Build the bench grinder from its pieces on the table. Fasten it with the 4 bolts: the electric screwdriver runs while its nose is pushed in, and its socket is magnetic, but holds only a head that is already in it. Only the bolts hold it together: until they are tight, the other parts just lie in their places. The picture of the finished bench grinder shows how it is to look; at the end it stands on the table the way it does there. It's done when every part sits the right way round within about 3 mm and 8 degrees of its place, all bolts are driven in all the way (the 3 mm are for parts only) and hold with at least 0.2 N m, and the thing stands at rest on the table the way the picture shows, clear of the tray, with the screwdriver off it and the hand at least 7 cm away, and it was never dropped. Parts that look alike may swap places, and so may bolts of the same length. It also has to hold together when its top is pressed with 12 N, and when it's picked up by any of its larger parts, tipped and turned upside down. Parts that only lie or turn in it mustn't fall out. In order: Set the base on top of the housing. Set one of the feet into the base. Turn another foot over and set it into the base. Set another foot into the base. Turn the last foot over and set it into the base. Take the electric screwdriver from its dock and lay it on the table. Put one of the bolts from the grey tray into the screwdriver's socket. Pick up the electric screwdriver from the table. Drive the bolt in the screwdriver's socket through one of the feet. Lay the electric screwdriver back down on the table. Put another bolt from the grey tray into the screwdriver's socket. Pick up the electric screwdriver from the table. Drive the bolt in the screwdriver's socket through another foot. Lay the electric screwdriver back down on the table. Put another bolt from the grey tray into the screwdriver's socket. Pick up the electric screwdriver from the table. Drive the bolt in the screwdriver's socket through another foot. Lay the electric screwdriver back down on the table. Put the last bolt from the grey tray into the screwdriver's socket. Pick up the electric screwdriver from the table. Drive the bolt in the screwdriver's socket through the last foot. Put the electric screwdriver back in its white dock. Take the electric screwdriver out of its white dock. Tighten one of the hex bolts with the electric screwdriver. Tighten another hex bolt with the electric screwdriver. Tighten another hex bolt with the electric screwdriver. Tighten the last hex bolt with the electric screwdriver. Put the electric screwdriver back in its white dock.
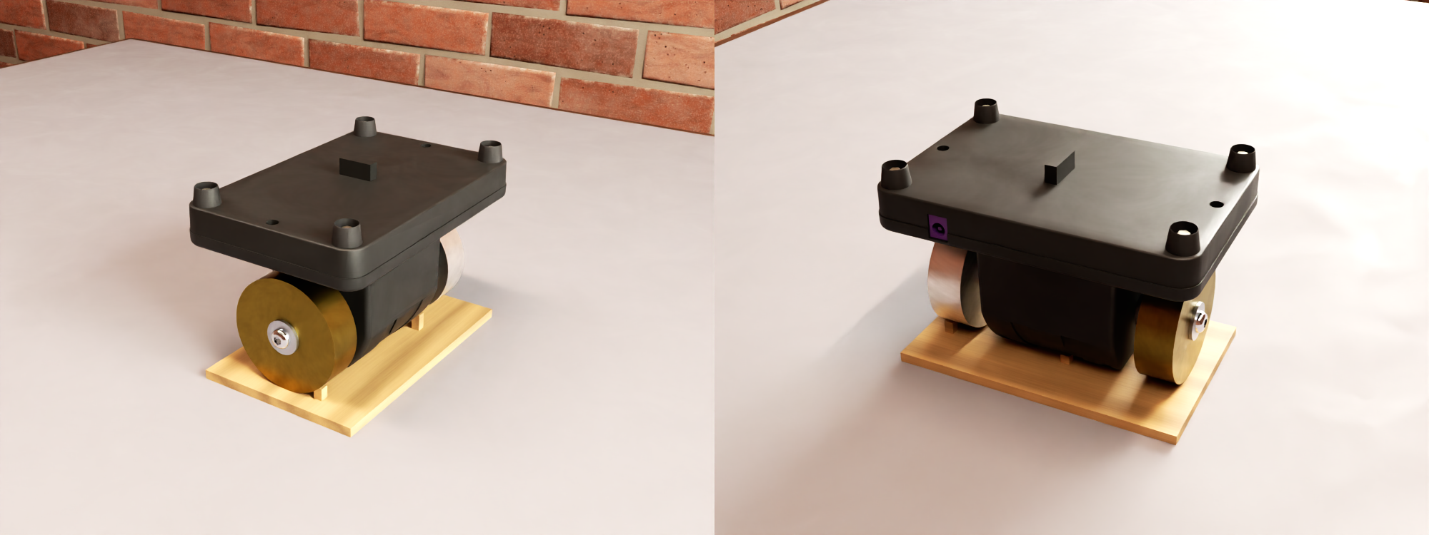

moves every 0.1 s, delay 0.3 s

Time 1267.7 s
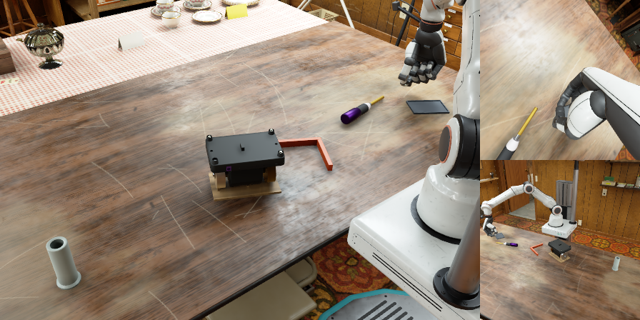C537 R632679588458581460560558555000t525559654i526575656m509562595r486559585l469558577e626570497

R495499500501516491500
R495498500502515491500i500498499
R495498500503515491500
R495500500503515491500
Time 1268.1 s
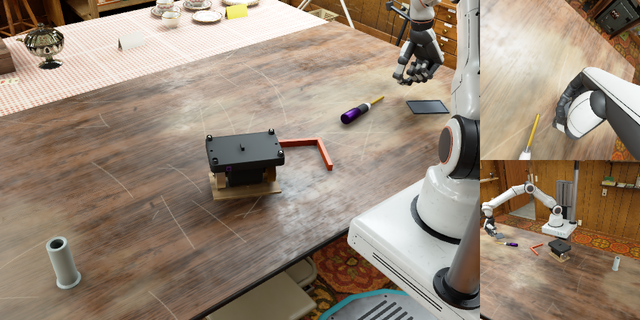C537 R631679590460588472581547534000t525559654i526575656m509562595r486559585l469558577e620568496

R494501501504515491500
R495502500504515491500
R494503500505515490500
R494504500506514490500
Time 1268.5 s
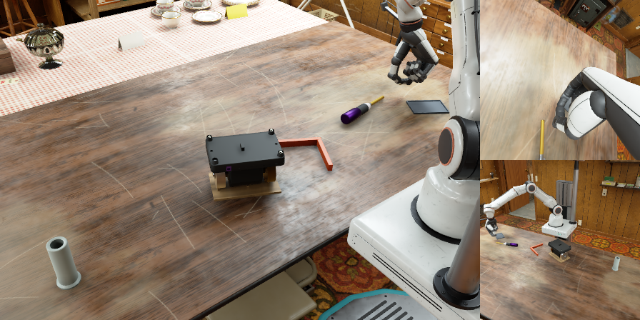C537 R629679591468594486593534515000t525559654i526575656m509562595r486559585l469558577e615567495

R493504500507513491500
R494504499507513491500
R494504500508513490500
R493505500509513490500
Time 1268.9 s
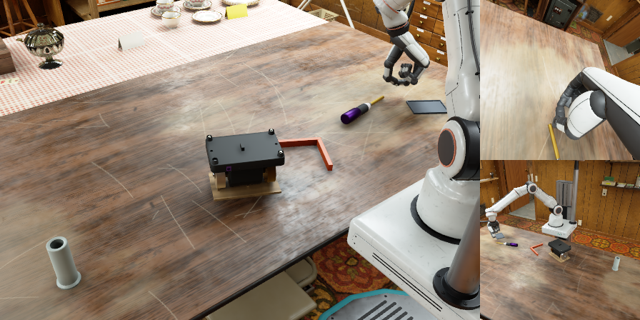C537 R627681593480598501598520496000t525559654i526575656m509562595r486559585l469558577e610567495

R493505500511513491500
R494504500511512491500
R494505499511510491500
R493506499511509493500
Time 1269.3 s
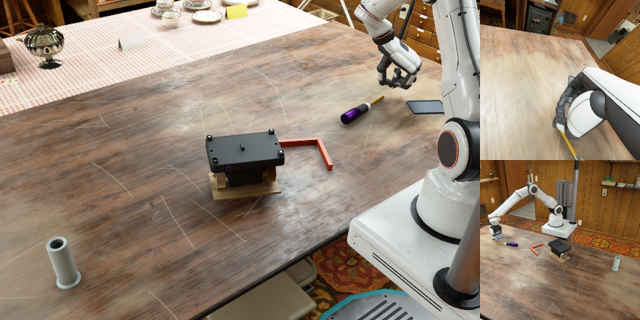C537 R625684594496598517597507478000t525559654i526575656m509562595r486559585l469558577e605568496

R494508498510507494500
R495509497507505496500
R496508497504503498500
R496508496
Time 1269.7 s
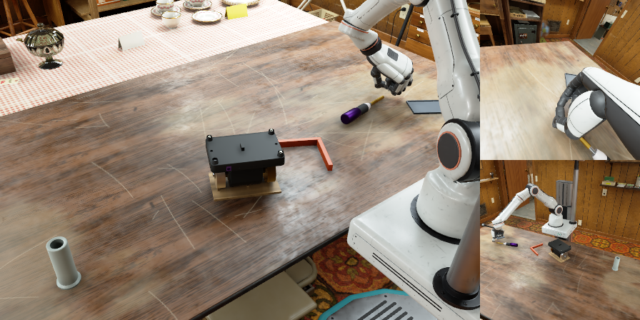C537 R623687595511594532594501465000t525559654i526575656m509562595r486559585l469558577e600570497

R497507497
R498505498500500500500
hold
hold
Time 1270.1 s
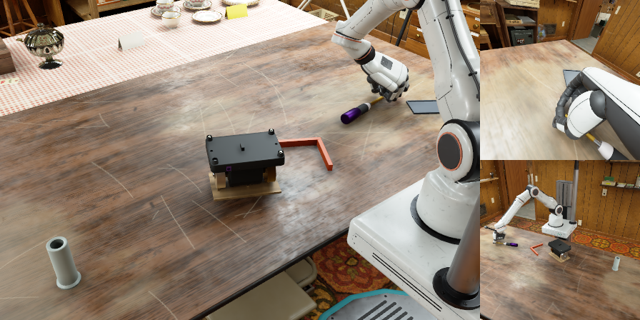C537 R622690594514593535593500462000t525559654i526575656m509562595r486559585l469558577e598572498

R500499499
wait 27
R499499498
R498499496
R497499495
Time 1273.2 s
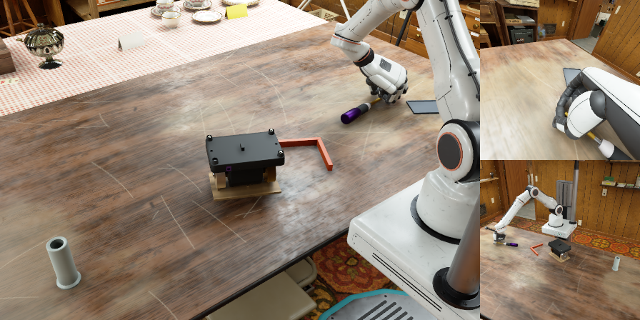C537 R622691594514593535593500462000t525559654i526575656m509562595r486559585l469558577e598572498

R496499495
R496499496
R497498499
R499498500497504501500t501505497i501497499
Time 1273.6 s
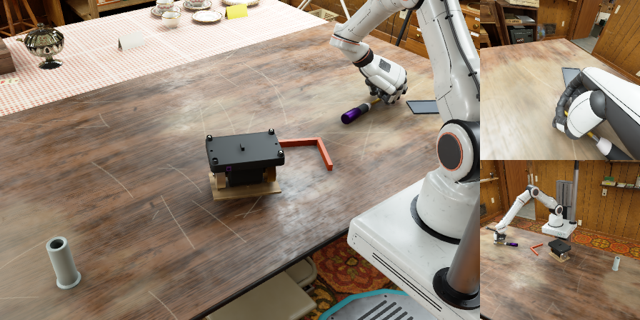C537 R621691593514592535593500462000t525559654i526575656m509562595r486559585l469558577e597571498

R500499500493509503500m500501499r499500499l501500499
R500499500491512501500t501506497i501496499m500501498r499501498l501500498
R499500501489512497500t501506496m500501497r500501497l500501497
R500501500493510501500t501507496i501494497m500501497r500501497
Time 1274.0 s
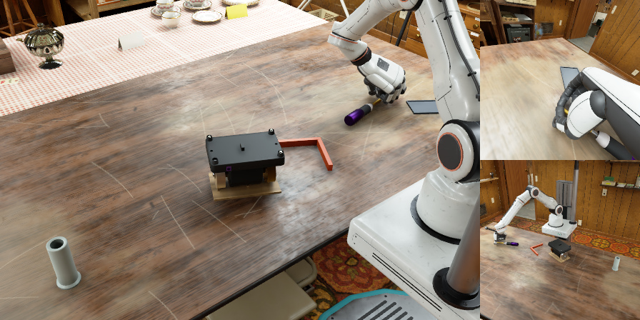C537 R620691592515594532591500458000t525559654i527575656m509562595r486559585l469558577e597572498

R501501498499508510500m500501497r500501497l500501498
R503498497504506514500
R502498498505506514500m500500498r500501498l500501499
R501498499500506508500
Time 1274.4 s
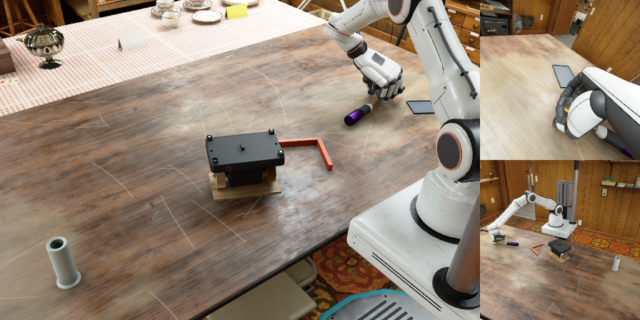C537 R619691592513598518582499443000t525560654i527576657m509564591r486560581l469559574e598582505

R500498499492506499500l501500499
R499500500487507493500
R499501501486507491500
R499501500487506492500
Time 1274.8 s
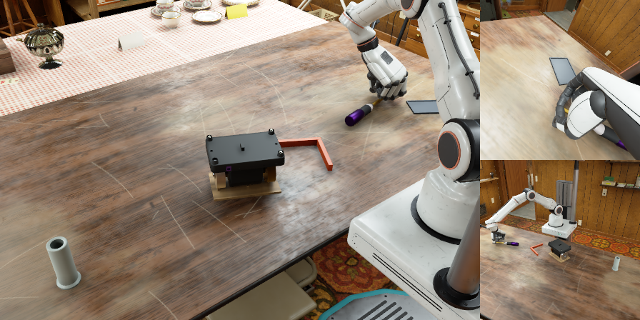C537 R619691591504599516576507435000t525560654i527576657m509564589r486561580l469560573e601582506

R499501499488504493500
hold
R500501499503500501500
R501499498509498504500
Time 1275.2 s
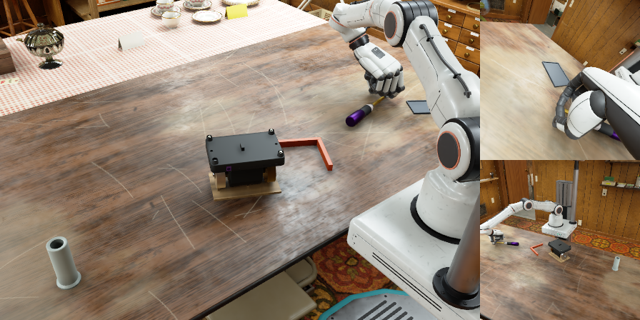C537 R619691591515599497570487430000t525560654i527576657m509564589r486561580l469559572e599599514

R502498497511498508500
R502498497512500511500
R501498497
R499498498499500500500
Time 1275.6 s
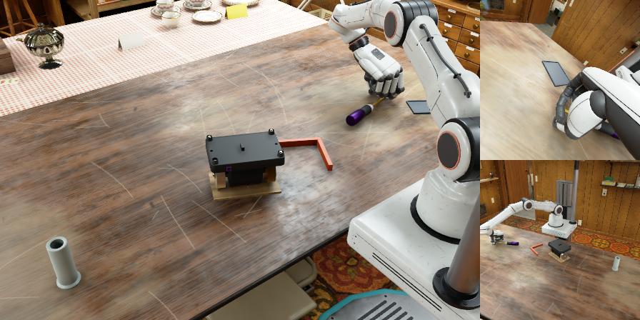C537 R619692591510599504571496430000t525560654i527576657m509564589r486561580l469559572e600594512

R498499500496500497500
Rt501506497
hold
hold
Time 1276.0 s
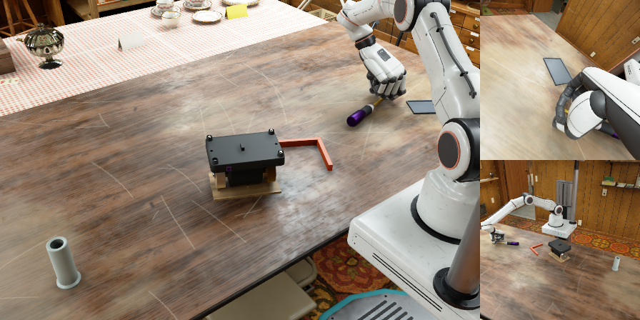C537 R619691590506599508571501429000t525560654i527575657m509564589r486561580l469559572e602589510

hold
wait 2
Ri500493496
hold
hold
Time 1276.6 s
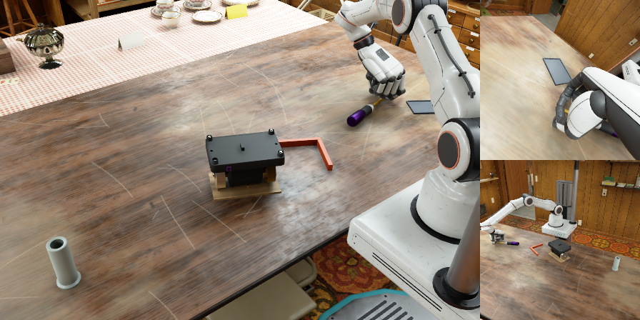C537 R619691590507600507571500429000t525560654i527575657m509564589r486561580l469559572e601590510

hold
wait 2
Rt502506497
hold
hold
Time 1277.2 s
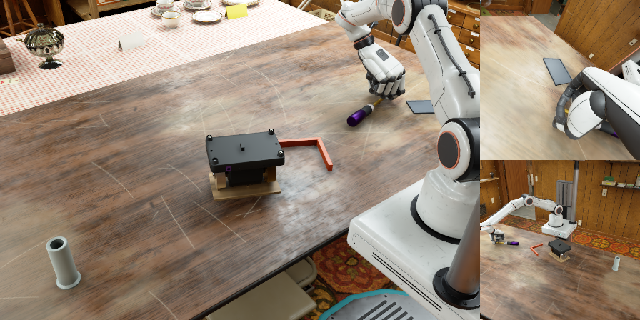C537 R619691590507600507571500429000t525560654i526575657m509564589r486561580l469559572e601591510

hold
hold
hold
hold
hold
hold
hold
hold
Ri501493496
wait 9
Rt501505498i501494497
Rt501504498
Ri501495497
hold
Rt501503498
R501500499t501503499m500500501l500500501
R501500500i501496498r500500501
R502499501m500500502l501499501
R502499502l501499501
Rr499500501
hold
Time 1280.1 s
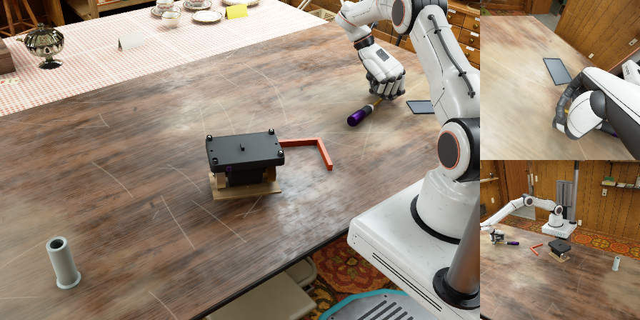C537 R619692590507600507571500429000t525559654i526575657m509564590r486561580l469560573e601591511

Rm500499501l501500501
hold
Rr500499500
R500499499
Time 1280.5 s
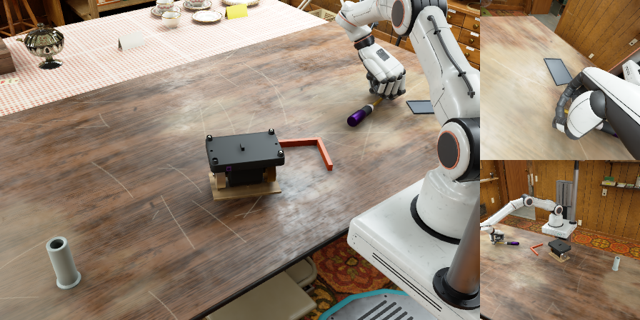C537 R619692591507600507571500429000t525559655i527575657m509563592r485561582l469559574e601591511

hold
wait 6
Rm500500501
hold
hold
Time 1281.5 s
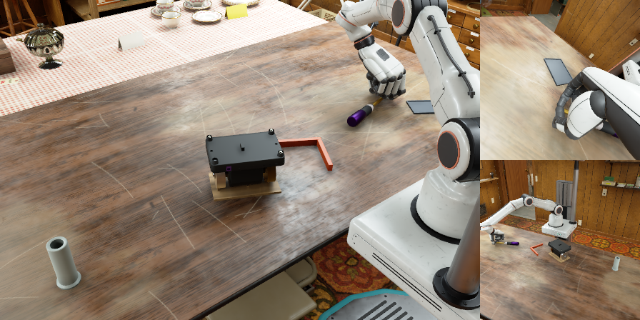C537 R619692591507599507571500429000t525559655i527575657m509563593r485560582l469559574e601591511

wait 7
Ri500497498
Rt500502499i500498499
Rt500499500i501500500l500500501
R500499499i500501500l500500501
Rt500498500i500502500l501500500
Rt500497500i499503500l501500500
Rt500496500i499504500
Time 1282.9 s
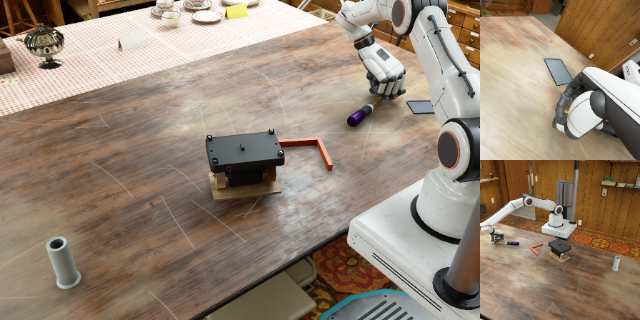C537 R620692591507599507571500429000t525559655i527575657m509563593r485560582l469559575e601591511

Rt500494500i499506500m500498504r500498504l500499502
Rm500497506r500498506l499500504
Rm500497506l501498507
Rm500500503r500500503
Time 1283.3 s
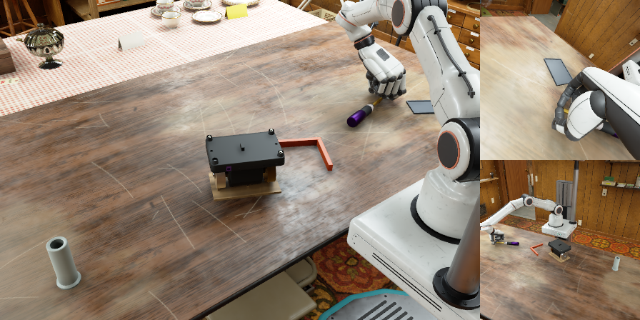C537 R619692591507600507571500429000t525554655i526579656m509563593r485559582l469558575e601591511

Rm500500503r500500503l501500502
Rm499500503r500500503l500500502
Rm499500503r500500503
Rm500501502r500500503
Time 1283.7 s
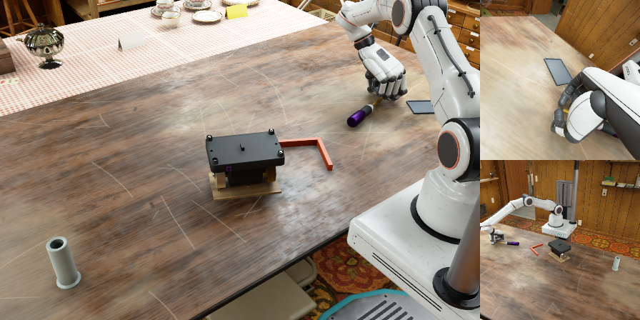C537 R619692591507599507571500429000t525550655i526583657m510560600r486558589l470556582e601591511

Rm500501502r500500503l501499501
Rm500501502l501499501
Rm500501502
Rm500502502
hold
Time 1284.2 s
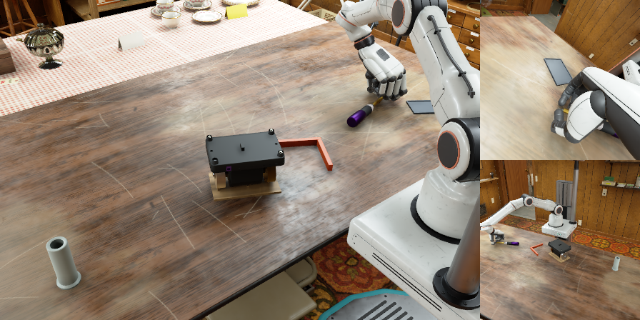C537 R619692591507599507571500429000t525550655i526583657m509560603r486557594l470556584e601591511

hold
hold
hold
hold
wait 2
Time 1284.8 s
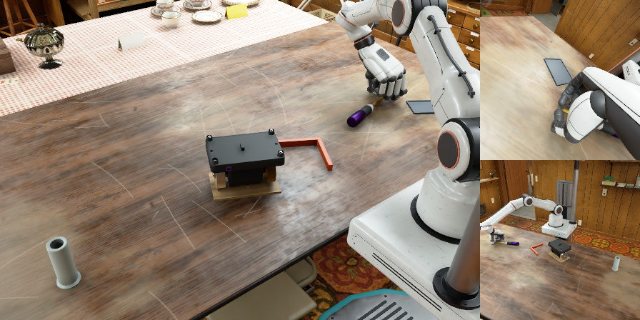C537 R619692591507599507571500429001t525550655i526583657m509562605r486557594l470555584e601591511

hold
hold
hold
hold
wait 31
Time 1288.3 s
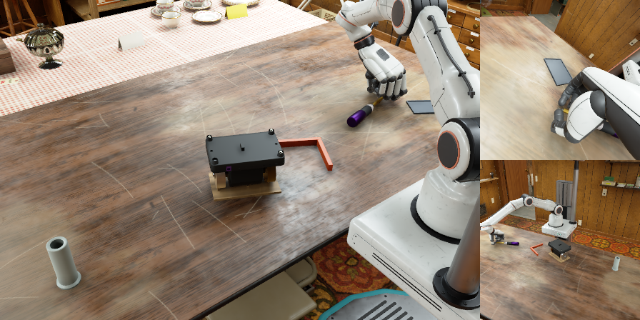C537 R619692591507599507571500429001t525550655i526583657m509562605r486557594l470555584e601591511

hold
hold
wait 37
R500496499
R500493499
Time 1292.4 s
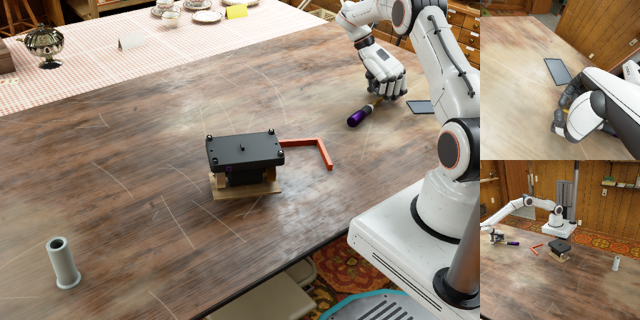C537 R619692591507599507571500429001t525550655i526583657m509562605r486557594l470555584e601591511

R500490500500498502500
R500489501499497503500
R499488502498495506500
R498490504497492509500
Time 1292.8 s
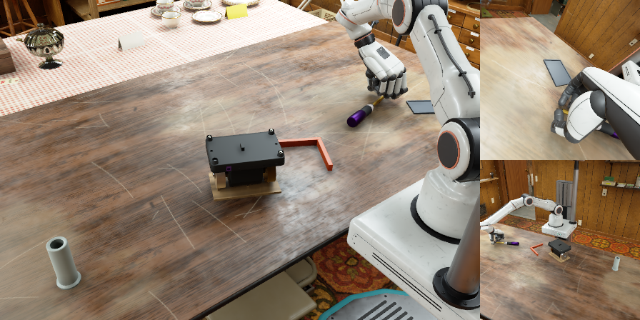C537 R619690591507600507571500430001t525550655i526583657m509562605r486557594l470555584e601591511

R498493505497490511500
R498496506497488512500
R497497506497487513500
R497497506498487513500
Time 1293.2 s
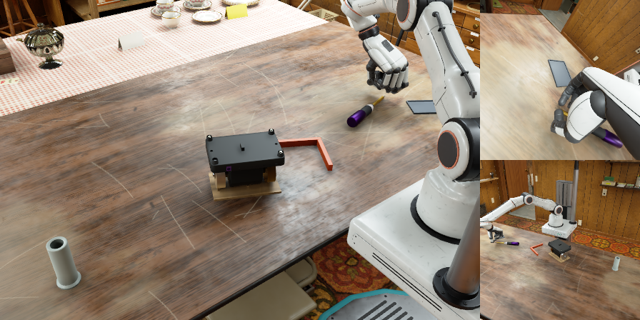C537 R618685593493600503579508439001t525550655i526583657m509562605r486557594l470555584e604588509

R497497507499487513500
R497497506499487512500
R496497506500486512500
R496497507500486512500
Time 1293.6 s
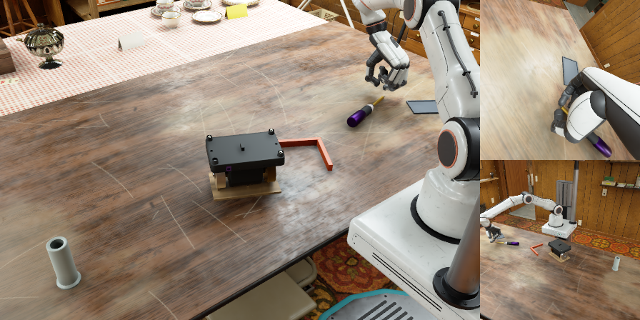C537 R615684596473596496586522455001t525550655i526583657m509562605r486557594l470555584e608587510

R497497507501486511500
R497498506501485511500
R496497507502485511500
R496497507503485511500
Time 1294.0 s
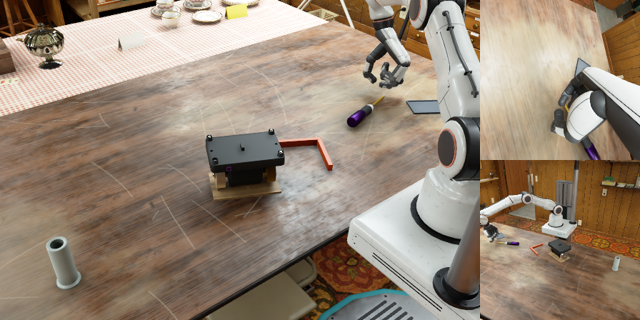C537 R613684599459590487589537474001t525550655i526583657m509562605r486557594l470555584e611588510

R496497506503485510500
R496497505503486509500
R495497503503485509500
R495497501503485510500
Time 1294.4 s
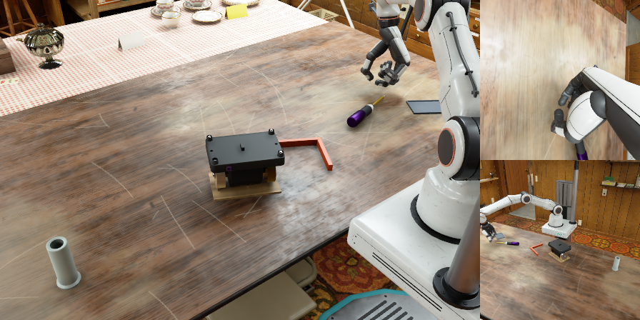C537 R611683601449584479586551494001t525550655i526583657m509562605r486557594l470555584e613589510

R496497499504485510500
R497497496504485509500
R496497495503484508500
R495497495503484508500
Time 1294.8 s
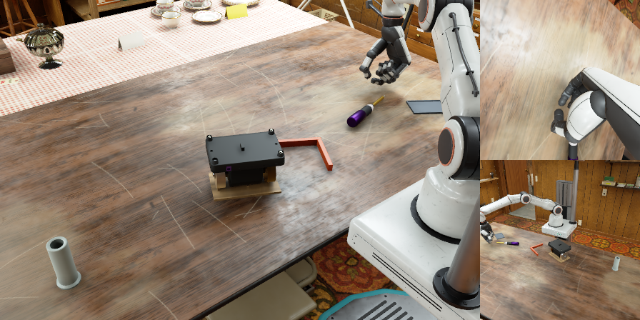C537 R608682602444577470577562515001t525550655i526583657m509562605r486557594l470555584e616590511

R495497494504485508500
R495497494505485508500
R495497494505485508500
R495496494505484508500
